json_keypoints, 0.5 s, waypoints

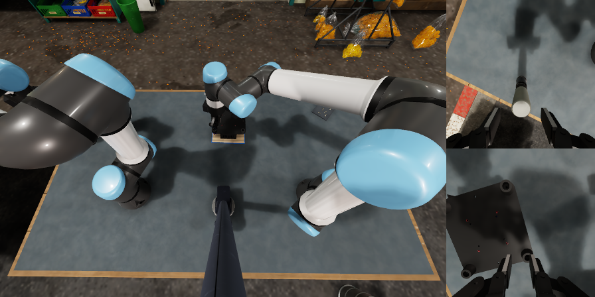R 349 31 170, 0 0 -100, -96 29 0, 28. L 334 713 254, 1 0 -100, -88 -47 -1, 63. Camera -99 1 842, 43 0 -90, 1 -100 0
{"right": {"points": [348.2, 30.8, 290.5, 371.7, 23.8, 170.6, 325.5, 38.1, 170.4]}, "left": {"points": [333.0, 713.0, 373.7, 297.9, 694.0, 253.2, 370.9, 732.7, 254.2]}}

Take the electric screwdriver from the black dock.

{"right": {"points": [381.5, -69.5, 296.2, 395.6, -80.9, 176.1, 366.3, -58.1, 176.2]}, "left": {"points": [333.1, 713.0, 373.8, 297.9, 693.9, 253.3, 371.0, 732.6, 254.3]}}
